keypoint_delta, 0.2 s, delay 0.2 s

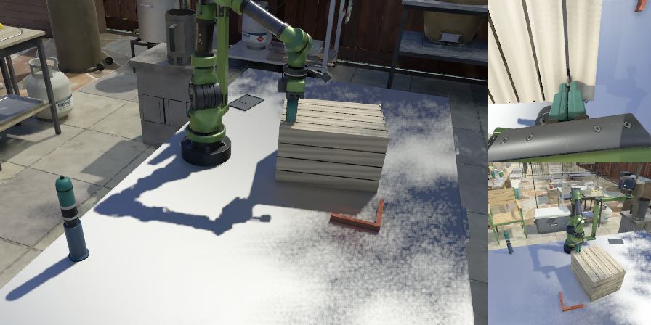R 155 537 1166, 0 100 0, -2 0 -100, 6. Camera 745, 2 51 86, 100 -3 0

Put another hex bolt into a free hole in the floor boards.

R501507500500501514500501486
